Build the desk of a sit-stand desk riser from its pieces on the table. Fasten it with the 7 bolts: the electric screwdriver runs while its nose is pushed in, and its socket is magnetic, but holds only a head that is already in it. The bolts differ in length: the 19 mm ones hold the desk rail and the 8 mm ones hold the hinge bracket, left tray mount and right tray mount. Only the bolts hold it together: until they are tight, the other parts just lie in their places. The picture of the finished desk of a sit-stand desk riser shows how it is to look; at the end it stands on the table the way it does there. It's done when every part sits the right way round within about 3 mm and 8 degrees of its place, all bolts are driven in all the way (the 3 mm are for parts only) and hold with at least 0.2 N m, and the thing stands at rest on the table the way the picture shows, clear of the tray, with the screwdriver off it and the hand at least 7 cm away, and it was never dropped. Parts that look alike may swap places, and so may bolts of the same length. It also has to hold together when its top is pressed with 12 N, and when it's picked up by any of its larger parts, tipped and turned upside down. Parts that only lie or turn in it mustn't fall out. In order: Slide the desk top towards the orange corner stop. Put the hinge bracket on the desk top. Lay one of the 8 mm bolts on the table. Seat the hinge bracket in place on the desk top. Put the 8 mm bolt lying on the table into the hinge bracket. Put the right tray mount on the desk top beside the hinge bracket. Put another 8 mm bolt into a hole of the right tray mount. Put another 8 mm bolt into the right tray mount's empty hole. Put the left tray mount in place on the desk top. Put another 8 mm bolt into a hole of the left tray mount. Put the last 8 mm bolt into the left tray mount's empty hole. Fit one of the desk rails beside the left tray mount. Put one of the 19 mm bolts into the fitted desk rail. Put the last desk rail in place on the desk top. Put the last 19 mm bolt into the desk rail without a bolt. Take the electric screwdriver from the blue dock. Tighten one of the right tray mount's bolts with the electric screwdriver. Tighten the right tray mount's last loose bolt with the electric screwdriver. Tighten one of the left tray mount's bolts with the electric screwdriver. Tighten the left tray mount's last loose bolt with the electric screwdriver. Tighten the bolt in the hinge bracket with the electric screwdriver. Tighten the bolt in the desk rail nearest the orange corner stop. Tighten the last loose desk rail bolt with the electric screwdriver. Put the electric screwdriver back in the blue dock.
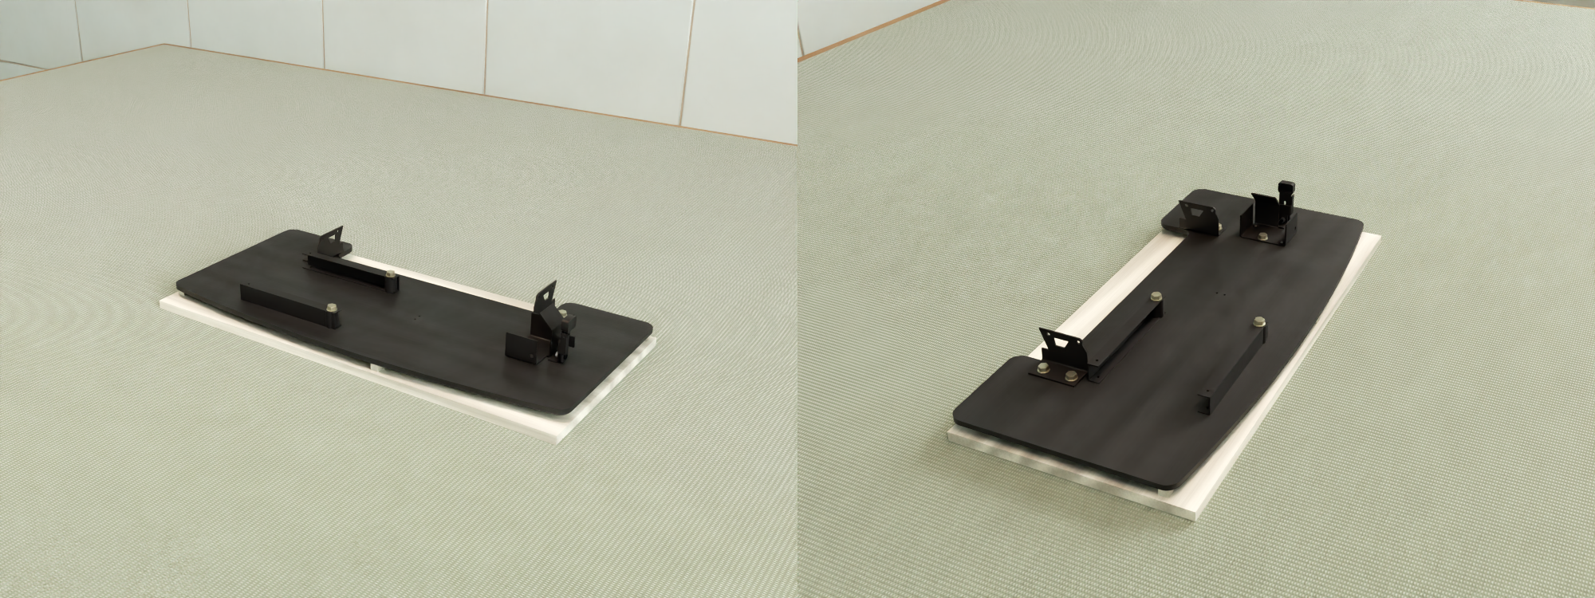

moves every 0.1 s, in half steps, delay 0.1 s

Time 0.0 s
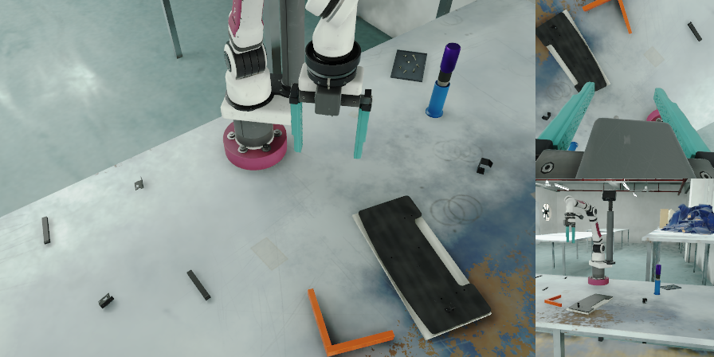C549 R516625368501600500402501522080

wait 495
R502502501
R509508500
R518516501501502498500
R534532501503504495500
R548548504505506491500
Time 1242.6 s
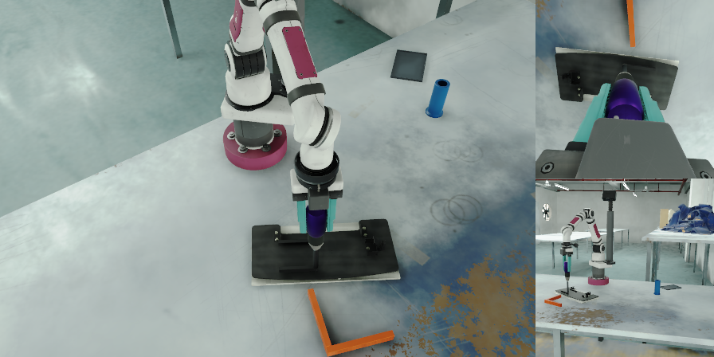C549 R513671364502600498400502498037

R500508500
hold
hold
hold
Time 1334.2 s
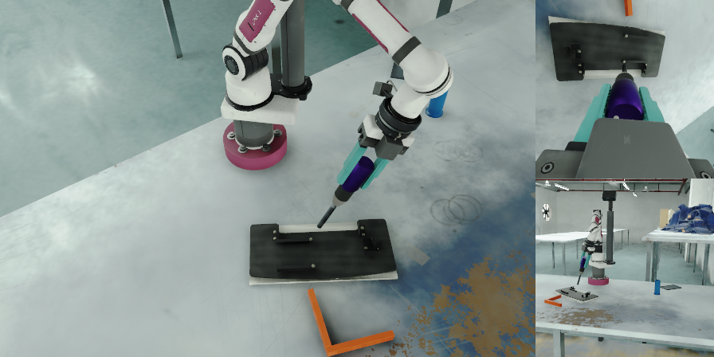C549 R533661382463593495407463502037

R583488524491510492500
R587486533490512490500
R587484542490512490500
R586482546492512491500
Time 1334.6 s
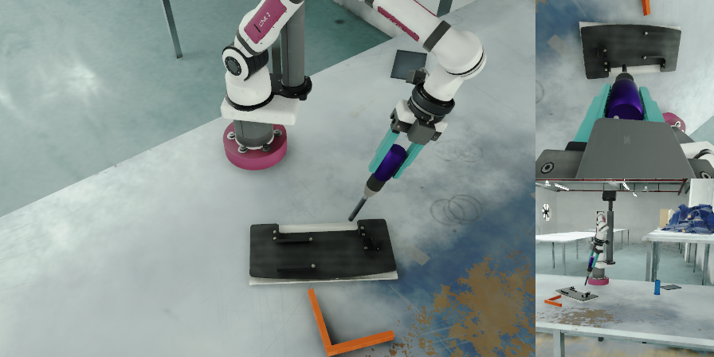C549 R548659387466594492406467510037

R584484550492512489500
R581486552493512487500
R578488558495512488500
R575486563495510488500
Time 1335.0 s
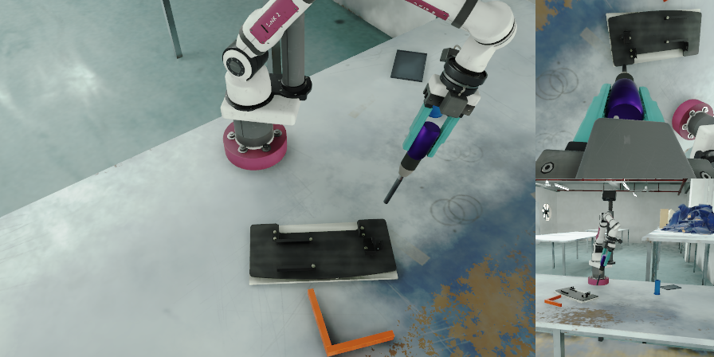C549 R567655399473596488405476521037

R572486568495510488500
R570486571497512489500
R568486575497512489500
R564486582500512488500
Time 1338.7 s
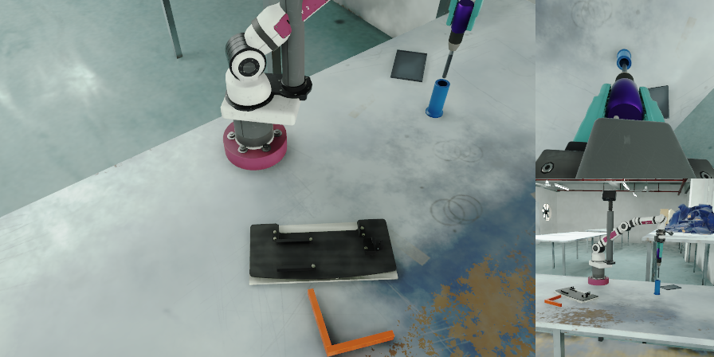C549 R606647488499600499417499555037

R498512499
R497522496
R497534496
R499542497
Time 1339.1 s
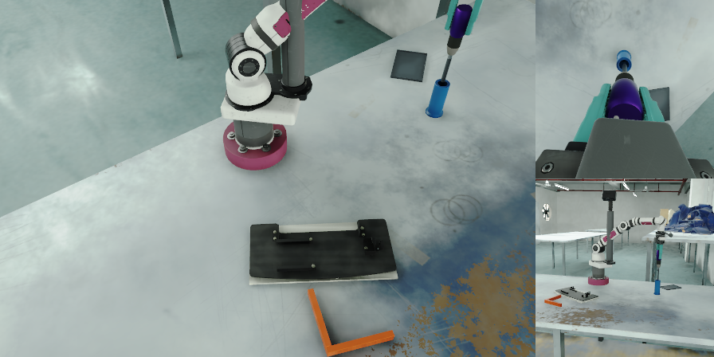C549 R606651487499600499417499555037

R501548498
R501552498
R500554500
R500556500
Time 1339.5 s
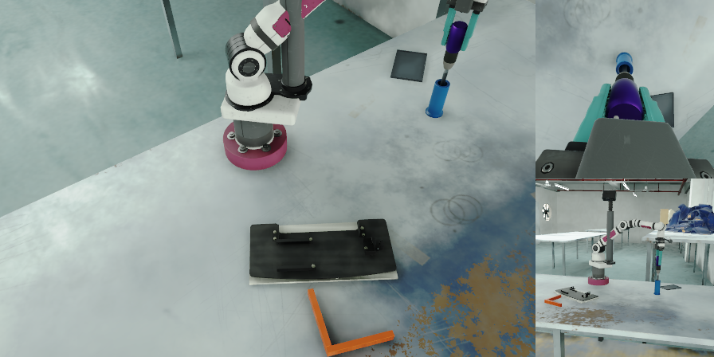C549 R606663487499600499417499556037

R500550500
R500540500
R500526500
R499514502
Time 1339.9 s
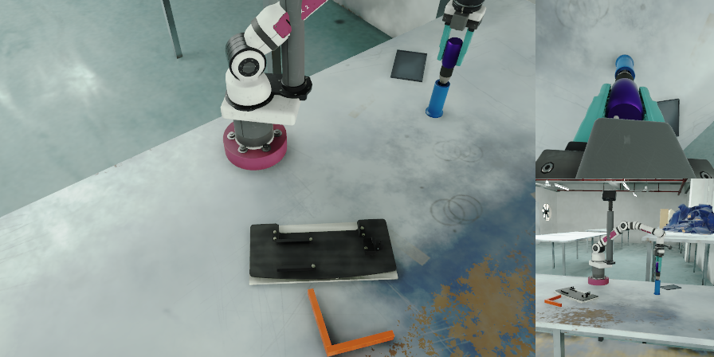C549 R606672487499600499417499556037

hold
R498500499
hold
R500498500
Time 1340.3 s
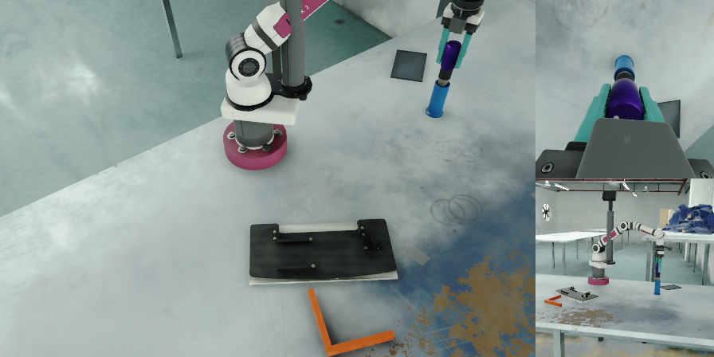C549 R606673487499600499417499556037

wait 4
R500502500498500499500
R497508501
R496510503499500497500
R496506503
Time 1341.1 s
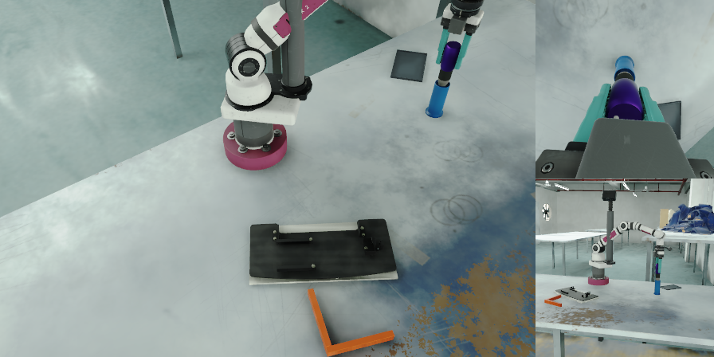C549 R606674487499600499417500556037

hold
hold
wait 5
R497502501499500502525
hold
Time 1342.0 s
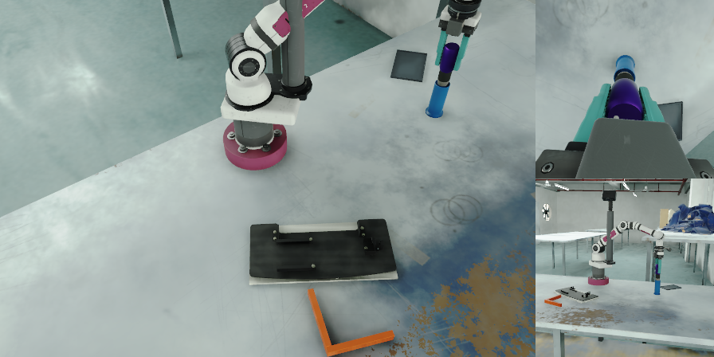C549 R606675488501600498417502556037

hold
hold
hold
hold
hold
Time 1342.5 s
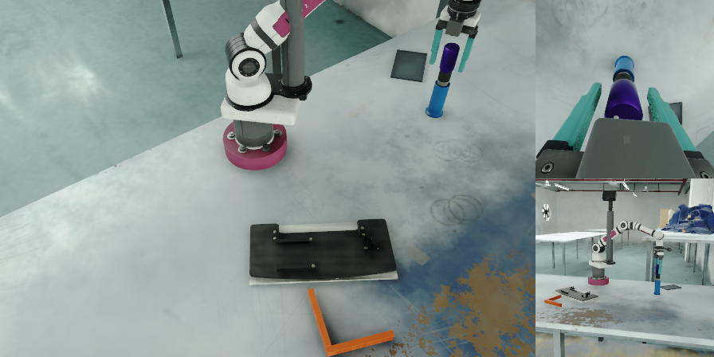C549 R606675488500600498417501556062

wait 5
R500494500
R498484499
R500464500
R502442501
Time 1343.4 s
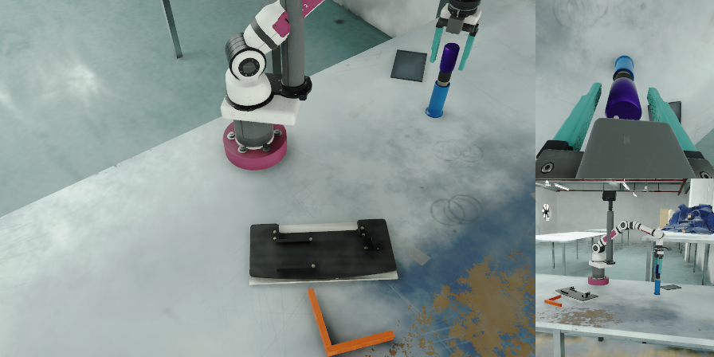C549 R605673488500600498417501556062

R502428501
R502422501
R499436502
R499458502
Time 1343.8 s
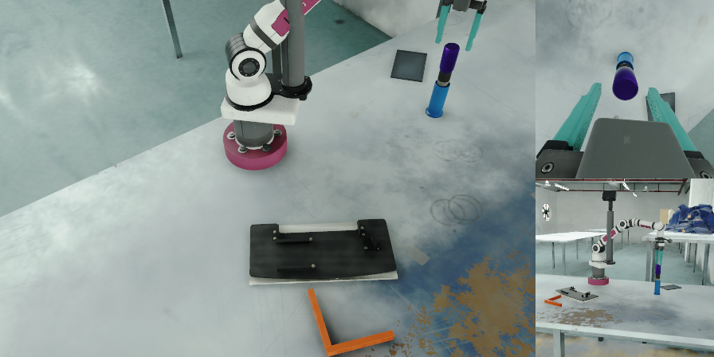C549 R606657488501600498417502555062

R500478500
hold
hold
hold
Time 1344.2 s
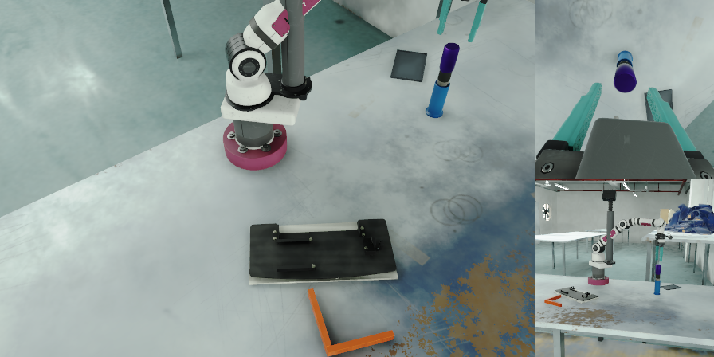C549 R606654488500600498417501555062

hold
hold
hold
hold
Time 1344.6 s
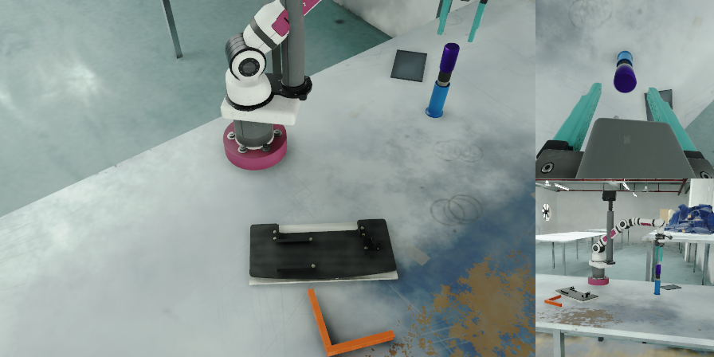C549 R606654488500600498417501555062

hold
hold
hold
hold
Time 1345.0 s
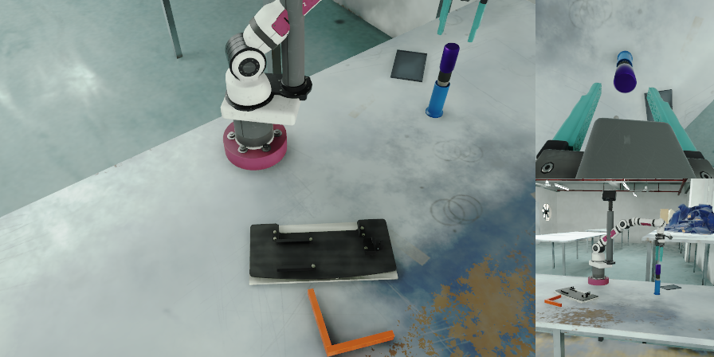C549 R606654488500600498417501555062

done
